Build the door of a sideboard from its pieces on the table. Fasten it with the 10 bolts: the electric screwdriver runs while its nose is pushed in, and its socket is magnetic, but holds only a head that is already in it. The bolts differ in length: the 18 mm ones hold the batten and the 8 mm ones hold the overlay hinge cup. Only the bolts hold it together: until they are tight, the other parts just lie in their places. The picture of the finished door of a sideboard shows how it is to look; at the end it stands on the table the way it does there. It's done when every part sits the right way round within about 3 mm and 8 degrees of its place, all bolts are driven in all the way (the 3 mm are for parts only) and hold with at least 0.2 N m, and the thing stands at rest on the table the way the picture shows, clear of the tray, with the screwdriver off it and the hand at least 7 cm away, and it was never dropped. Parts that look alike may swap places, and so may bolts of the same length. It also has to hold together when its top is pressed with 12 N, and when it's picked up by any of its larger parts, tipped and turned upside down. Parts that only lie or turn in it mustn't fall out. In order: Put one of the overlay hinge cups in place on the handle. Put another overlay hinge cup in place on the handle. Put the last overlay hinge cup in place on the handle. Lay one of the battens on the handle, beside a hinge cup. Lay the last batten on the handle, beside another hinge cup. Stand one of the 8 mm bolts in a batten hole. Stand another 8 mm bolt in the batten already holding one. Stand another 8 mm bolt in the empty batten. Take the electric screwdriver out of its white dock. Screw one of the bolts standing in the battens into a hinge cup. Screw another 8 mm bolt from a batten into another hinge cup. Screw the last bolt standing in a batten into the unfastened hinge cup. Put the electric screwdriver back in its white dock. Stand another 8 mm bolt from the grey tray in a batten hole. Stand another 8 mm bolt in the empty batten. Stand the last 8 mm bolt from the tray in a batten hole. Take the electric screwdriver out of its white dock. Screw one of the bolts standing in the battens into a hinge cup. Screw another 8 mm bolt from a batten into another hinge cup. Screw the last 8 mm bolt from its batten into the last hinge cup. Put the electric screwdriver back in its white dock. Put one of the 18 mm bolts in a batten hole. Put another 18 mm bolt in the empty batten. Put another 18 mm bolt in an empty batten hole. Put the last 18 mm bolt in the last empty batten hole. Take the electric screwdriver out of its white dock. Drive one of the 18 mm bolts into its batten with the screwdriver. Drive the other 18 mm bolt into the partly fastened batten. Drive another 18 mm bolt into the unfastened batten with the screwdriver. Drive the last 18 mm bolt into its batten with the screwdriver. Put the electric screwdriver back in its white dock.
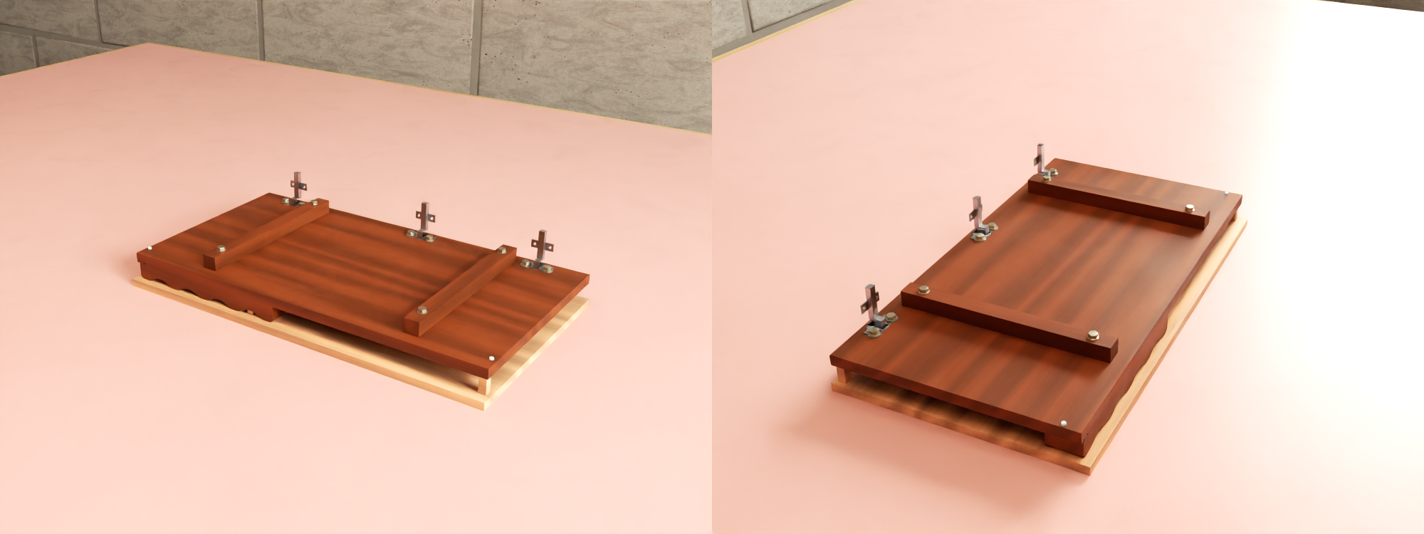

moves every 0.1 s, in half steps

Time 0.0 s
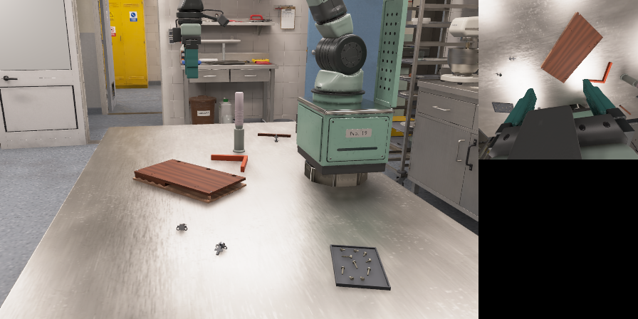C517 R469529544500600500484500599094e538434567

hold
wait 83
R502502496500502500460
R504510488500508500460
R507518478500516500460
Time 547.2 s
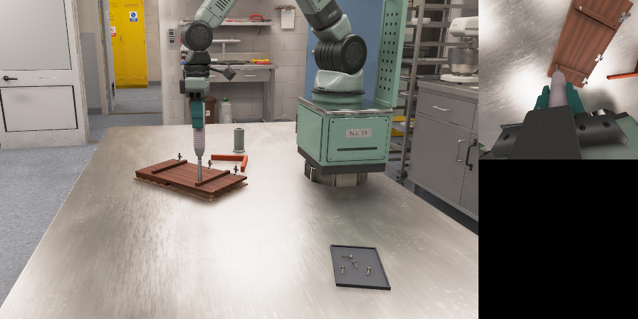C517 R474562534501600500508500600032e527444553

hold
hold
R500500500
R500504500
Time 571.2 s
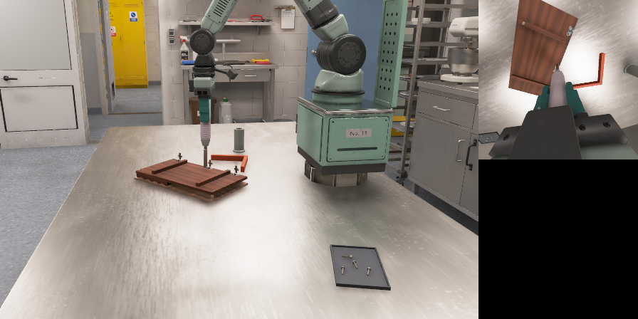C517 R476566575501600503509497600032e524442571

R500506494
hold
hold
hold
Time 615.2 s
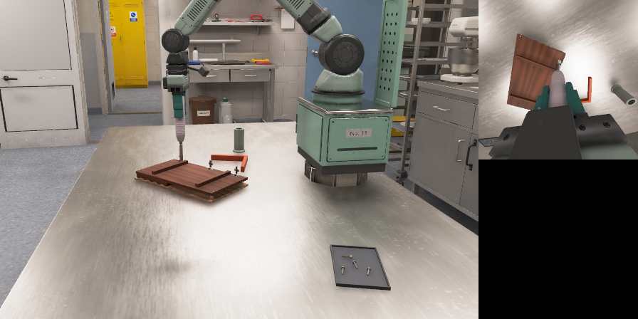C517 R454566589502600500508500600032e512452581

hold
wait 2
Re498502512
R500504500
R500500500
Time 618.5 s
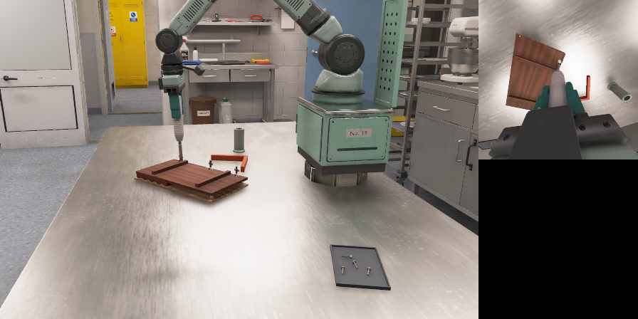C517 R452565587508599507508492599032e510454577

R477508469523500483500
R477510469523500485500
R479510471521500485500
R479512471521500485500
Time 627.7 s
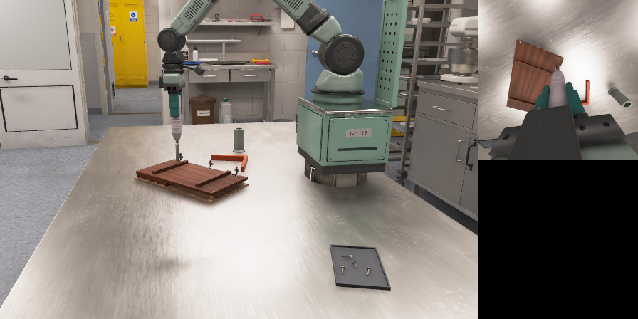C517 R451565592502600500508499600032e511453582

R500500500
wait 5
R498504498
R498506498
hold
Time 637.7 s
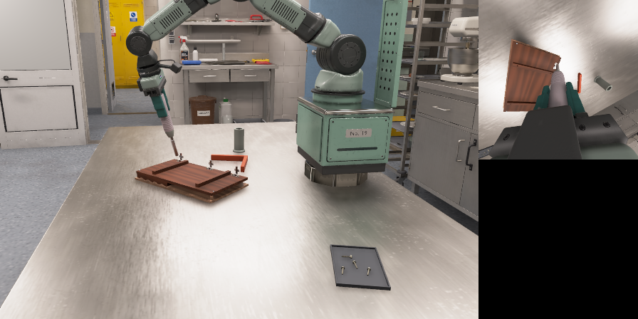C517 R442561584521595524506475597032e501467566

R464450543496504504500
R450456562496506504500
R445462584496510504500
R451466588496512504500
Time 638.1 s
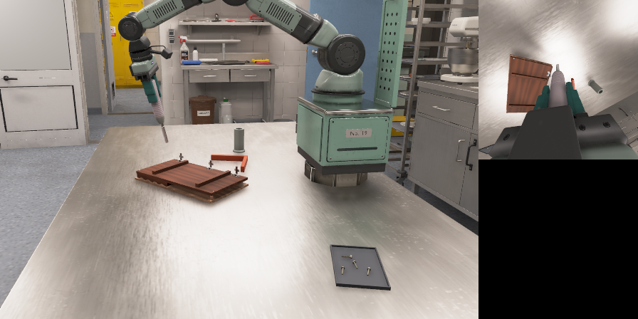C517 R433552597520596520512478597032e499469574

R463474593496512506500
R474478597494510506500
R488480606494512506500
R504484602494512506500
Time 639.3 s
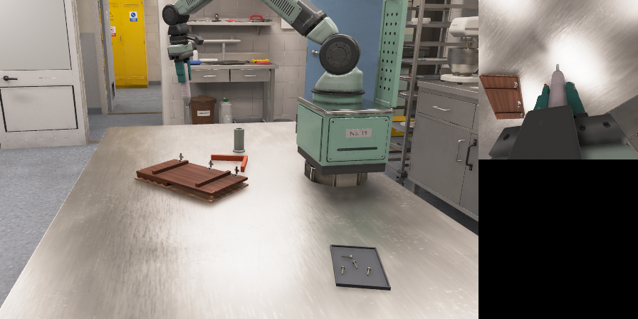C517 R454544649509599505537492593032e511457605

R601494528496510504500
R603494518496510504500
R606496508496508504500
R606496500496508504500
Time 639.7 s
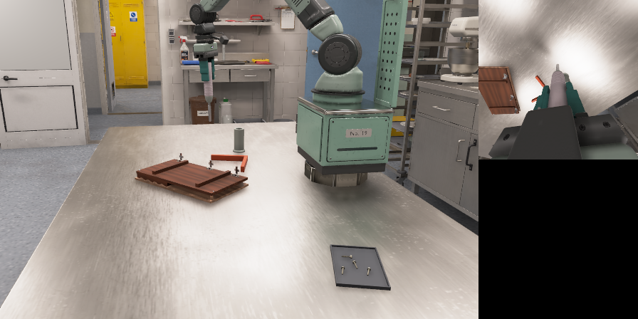C517 R475544652506600502543496590032e524445606

R606498494498508504500
R607500488498508504500
R599506480496506504500
R591510477496506504500
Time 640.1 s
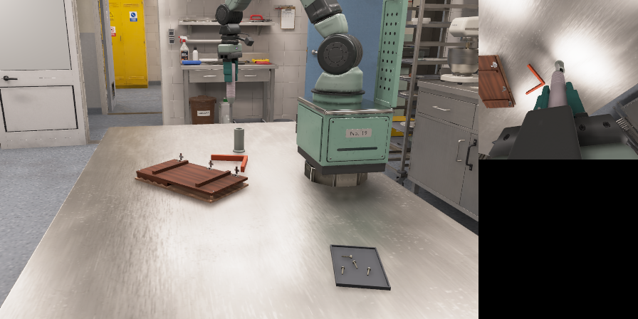C517 R497545649502600500548499588032e538436603

R563512482498504502500
R528510493
R506524498
R500544500
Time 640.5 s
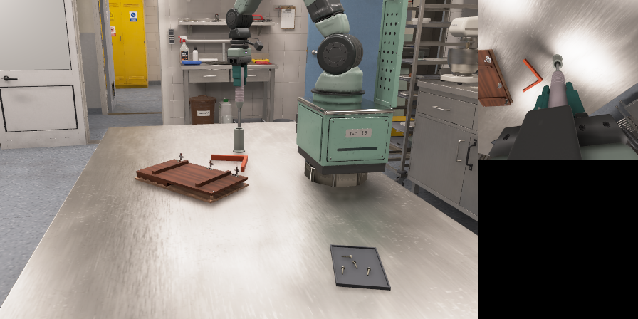C517 R502550648502600499549500587032e541434603

R498558500
R498560500
R500556500
R502550500
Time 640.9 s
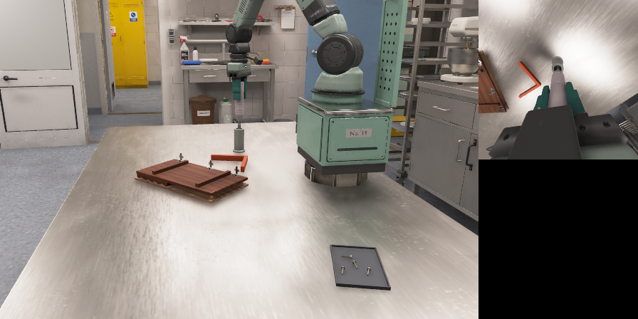C517 R502562648502600499549500587032e535439608

R500540500
R500532500
R500518500
hold
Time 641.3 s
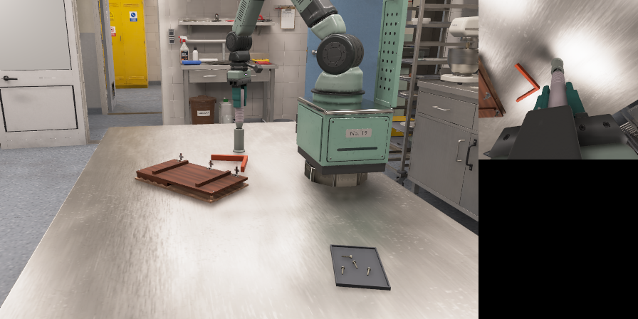C517 R502568648502600499549500587032e531443611

hold
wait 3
R500502500
R498506500
R498508500
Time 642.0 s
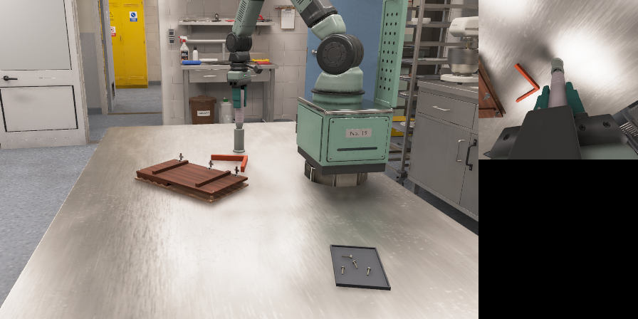C517 R502569648502600499549500587032e531443611

R500506500
R500504500
R500504500
R500504500
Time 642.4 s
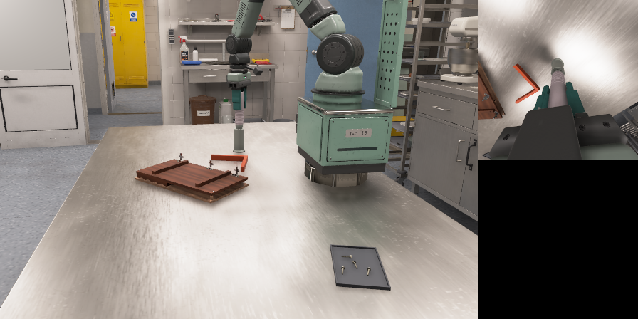C517 R502570648502600499549500587032e530444612

R500502500
R500502500
R500502500
R500502500
R500504500
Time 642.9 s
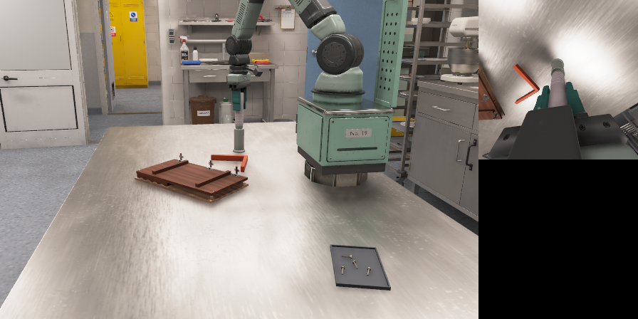C517 R502571648502600499549500587032e530444613

hold
R500498500
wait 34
R500498500500500500524
R500500500
hold
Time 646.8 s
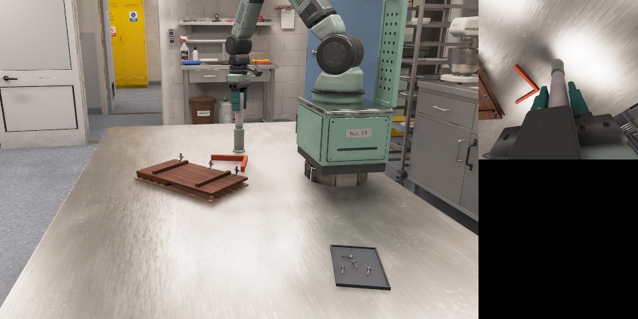C517 R502571648502600499549500587047e529444612

hold
hold
R500490500
R500476500
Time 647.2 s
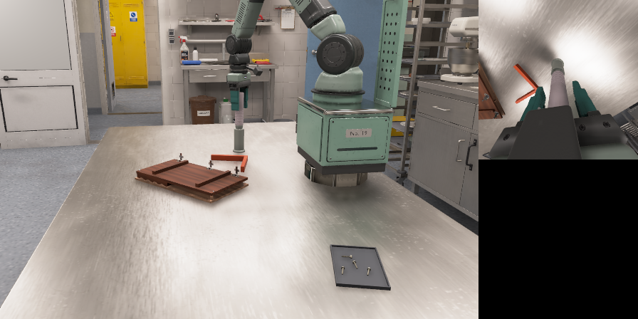C517 R502569648502600499549500587056e530444612

R500460500
R500448500
R500440500
R500436500
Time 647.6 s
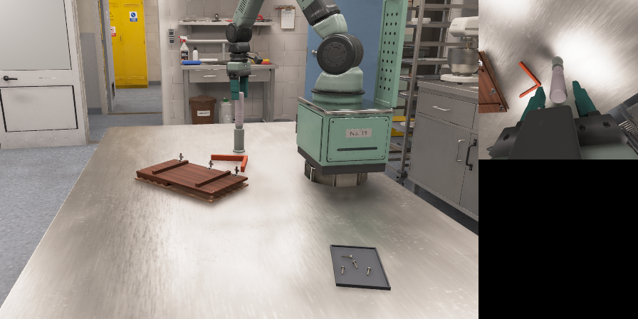C517 R502558648502600499549500587056e535439608

R500438500
R498438500
R483444485500494502500
R455452462502486504500
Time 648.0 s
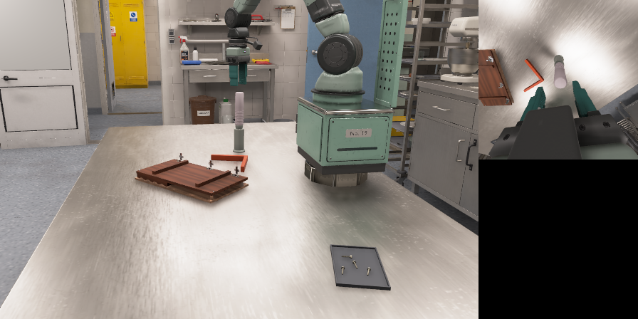C517 R500546646501600499547500588056e542434603

R432466439504476508500
R425476427504470508500
R425486419504470510500
R427492413502470510500
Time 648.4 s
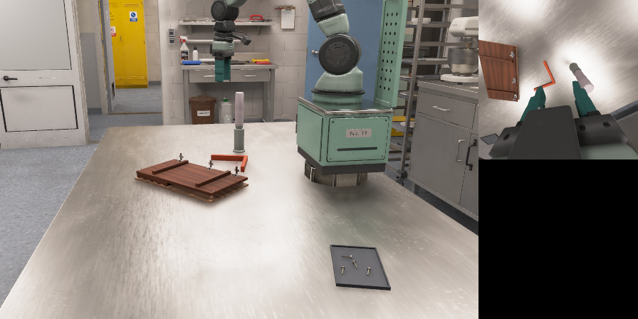C517 R485542631494600502528500596056e542433596

R433494409502470510500
R439496408502470510500
R445498406502472512500
R447498404500472512500
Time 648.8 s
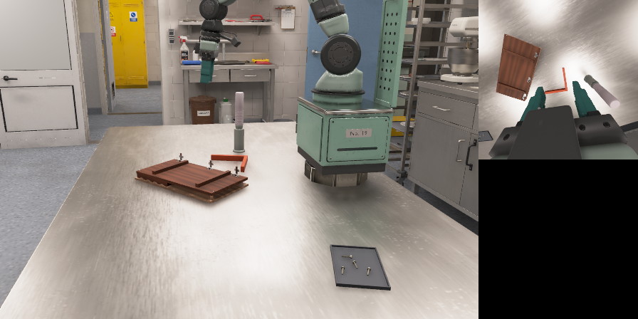C517 R472541612487599501508500600056e541432590

R454500400500472510500
R456502394500470510460
R462502393500470510460
R468502393498472510460
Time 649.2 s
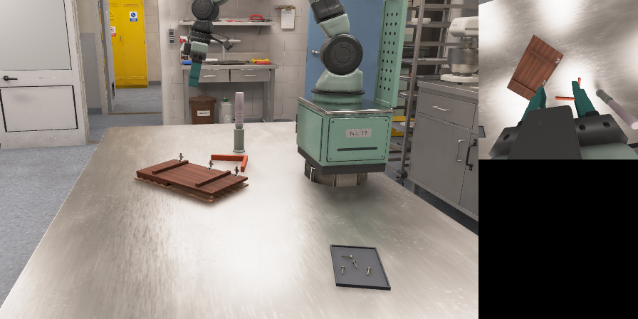C517 R464541590480598498487500599046e539433585

R474502391498474510460
R480504387498472510500
R488504387498472510500
R492506390496472510500
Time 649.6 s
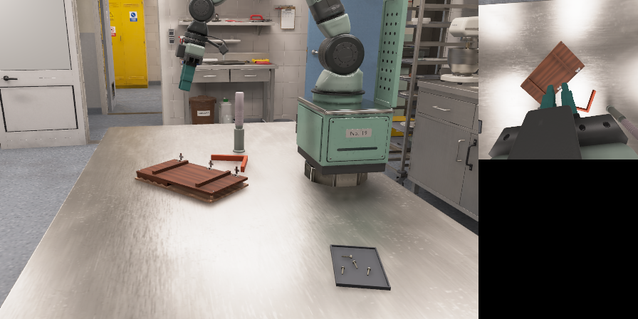C517 R460542567475596492467500595015e538433580

R498506390496474510500
R504508390496474508500
R510510386496474508500
R514510384494472508500
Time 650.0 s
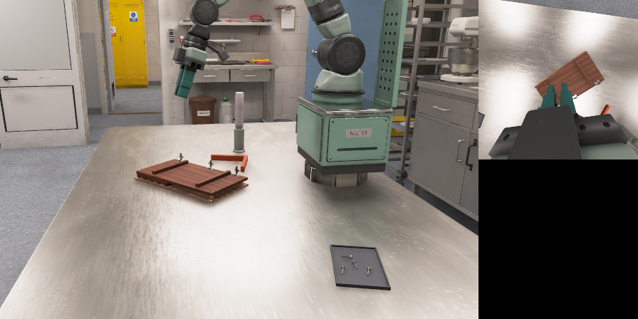C517 R461544544471594484450500587013e536434574

R520510387494474508500
R526512391494474508500
R532514393494474508500
R536514395494474508500
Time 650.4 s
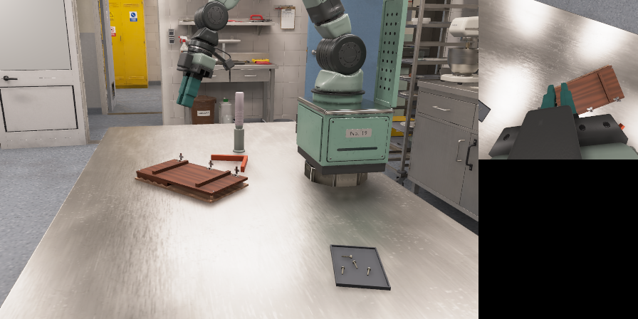C517 R466546522470592474435500576013e535436568

R542514395494474506500
R546516398494476506500
R552516400494476506500
R556518400492474506500
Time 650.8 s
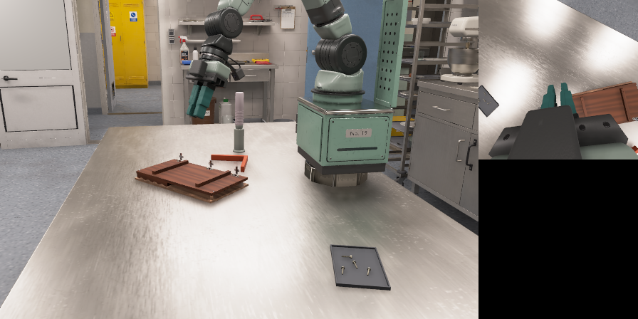C517 R476550501472590466423500564013e534438561

R560520402492474506500
R559520408492476506500
R565520408492476504500
R569522412492476504500
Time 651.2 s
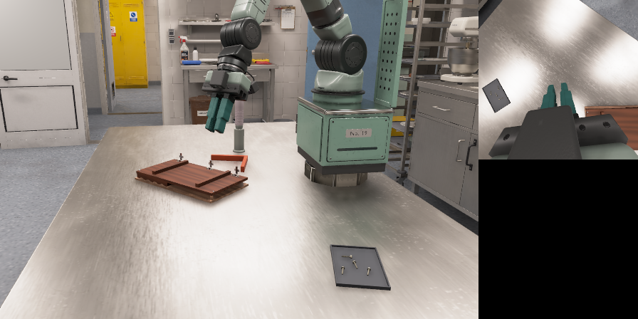C517 R489554482476586456413500549013e533441553

R573524417494476504500
R579526421494476504500
R579528425492476504500
R583532429492476502500
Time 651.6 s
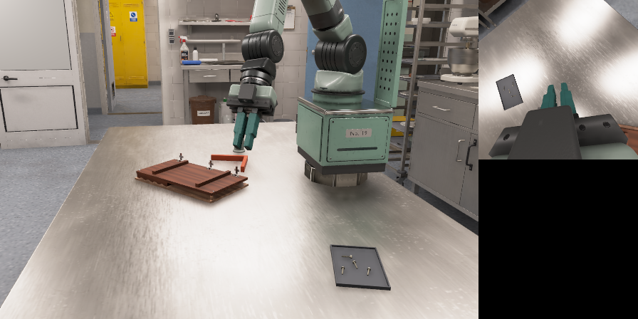C517 R505560465481584448406500534013e534445543

R585534433492478502500
R584534437492478502500
R588536441492478502500
R588540445492478502500
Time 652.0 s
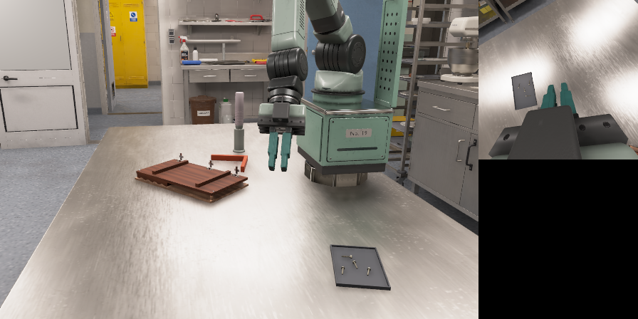C517 R523567453489580442402500518013e536450532

R590546449492480502500
R590550455492480500500
R590556457492480500500
R587560461492480500500
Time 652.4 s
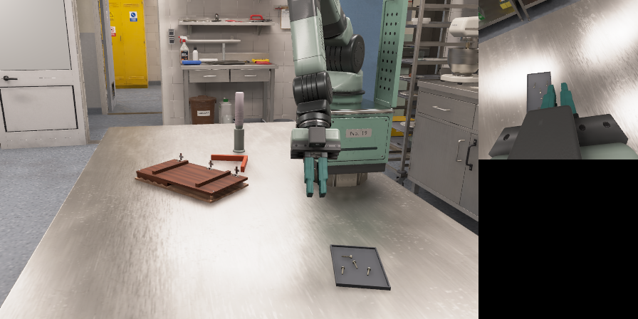C517 R541578443498577436400500504013e538459521

R583568467494482500500
R575574475494484500500
R565580478496486500500
R545578484496490500500
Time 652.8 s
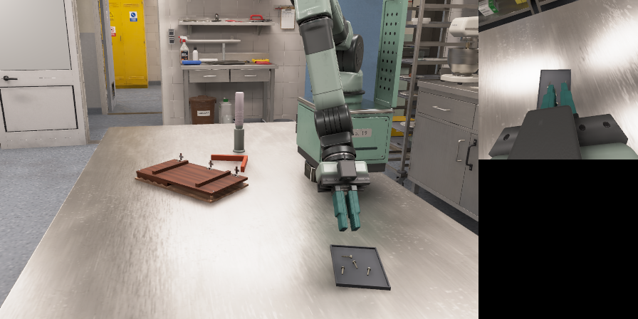C517 R556593438505575434400500493013e540473509

R528570489
R514560497498498500500
R506542500
R500526500
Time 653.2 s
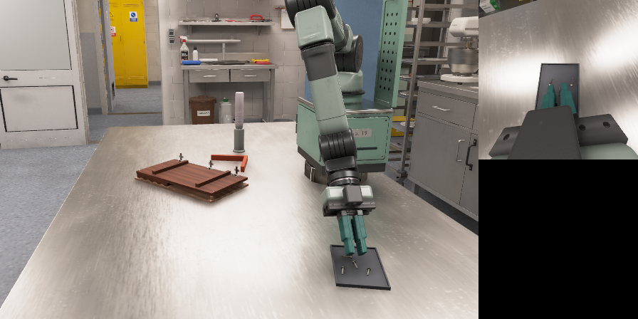C517 R558604437506574433400500492013e540484503

R500510500
hold
hold
R500500500
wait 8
R500504500
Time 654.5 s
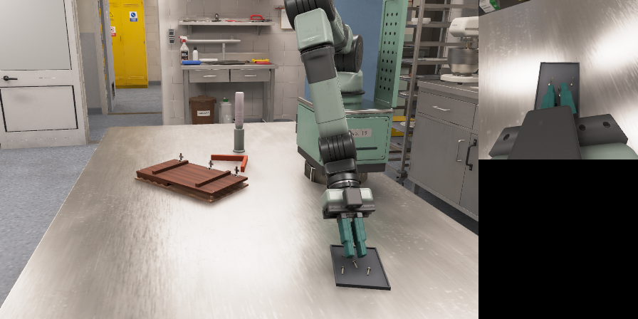C517 R558605437506574433400500492013e540486503

R500508500
R500510502500498500500
R500510502
R500508500
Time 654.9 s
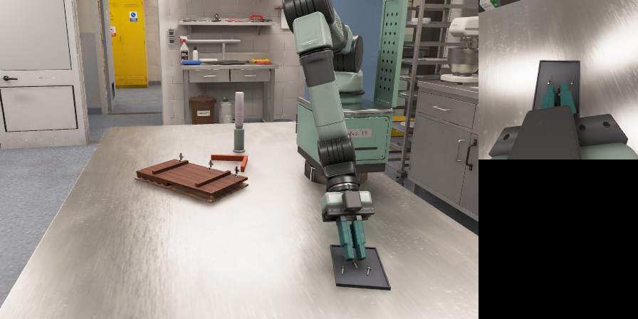C517 R558607437506574433400500491013e540487503

R500506500
R500504500
R500504500
hold
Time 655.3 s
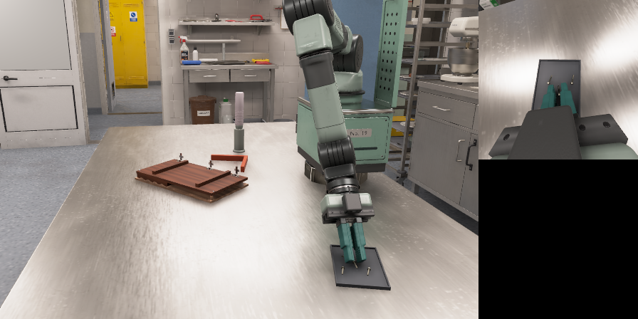C517 R558608437506574433400500491013e540488502

R500502500
R500502500
R500504500
R500500500
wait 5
R500500500500500500496
hold
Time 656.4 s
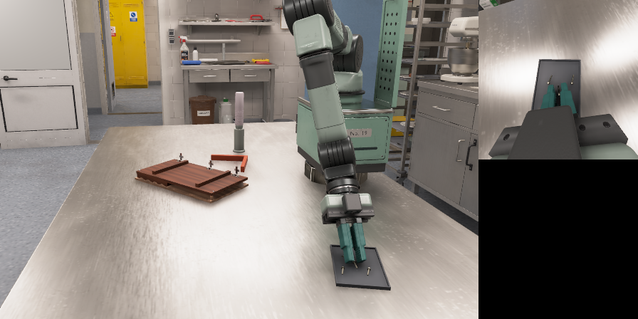C517 R558608437506574433400500491009e540489502

R500500500500500500497
hold
hold
hold
R500500500500500500497
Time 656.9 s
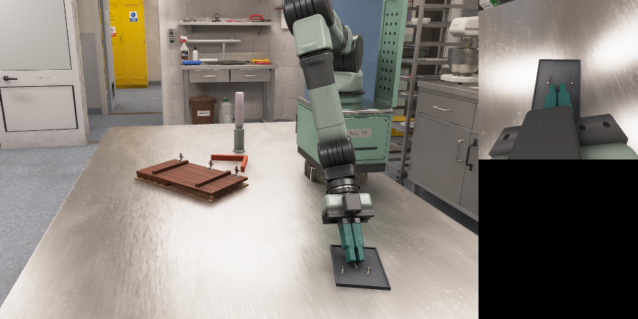C517 R558608437506574433400500491006e540489502

hold
hold
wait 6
R500492500
R500482500
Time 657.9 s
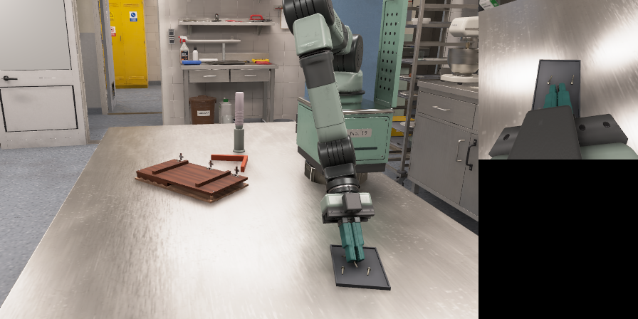C517 R558607437506574433400500491006e540488502

R498474500
R498474500
R494472508504498500500
R485468519510496500500
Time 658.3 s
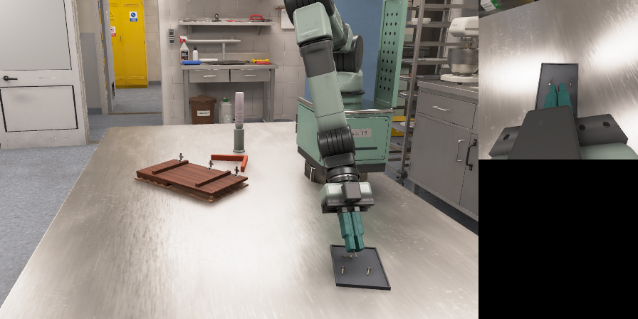C517 R557601438507575435400500490006e540483504

R471470539516490503500
R460476557524486503500
R448482566528484505500
R443488570532482507500
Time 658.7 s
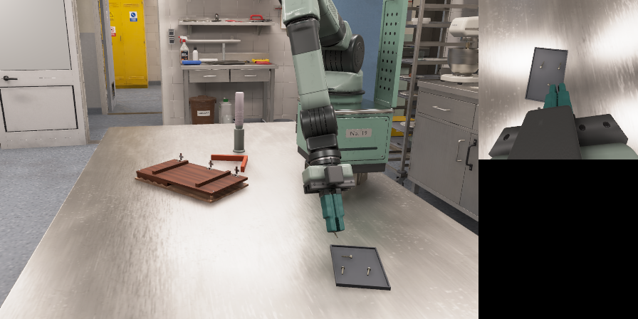C517 R549597450510585449402500480006e535473512

R441492574532480507500
R441492572532482507500
R437494576534482509500
R439494574532482511500
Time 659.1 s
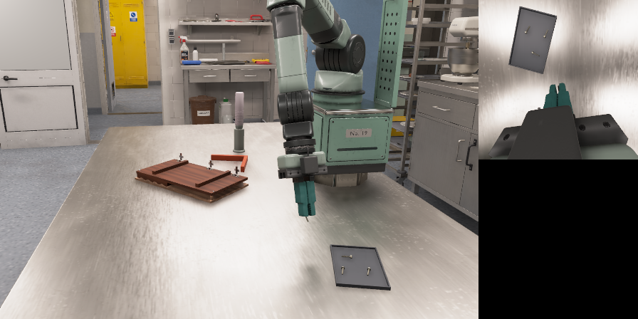C517 R537595465510595471405500468006e529468520

R439496574532480511500
R437496574532480511500
R439498572530482513500
R437498572529482515500
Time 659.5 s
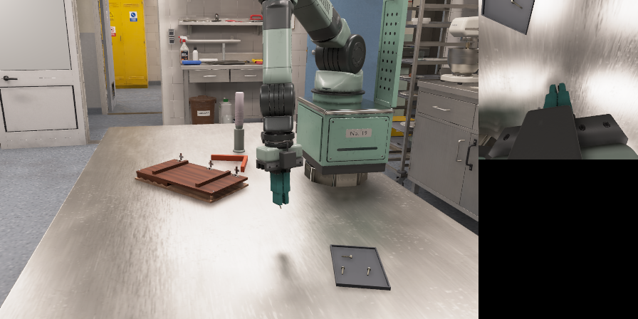C517 R524594480504600493410500455006e528465524

R439498570529482515500
R435498572529482517500
R435498572527482519500
R437498572527482519500
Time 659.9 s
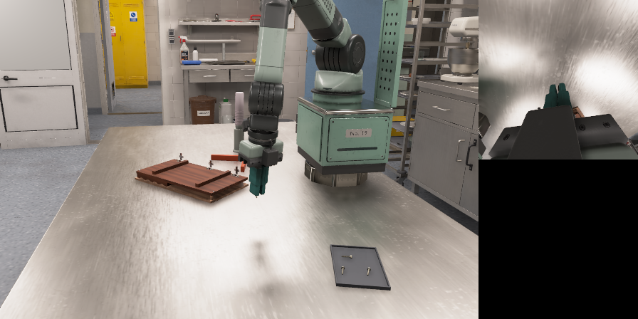C517 R511594495492599512417500444006e530463523

R437500572527482519500
R437500572527480519500
R435500572527480521500
R435500570525482523500
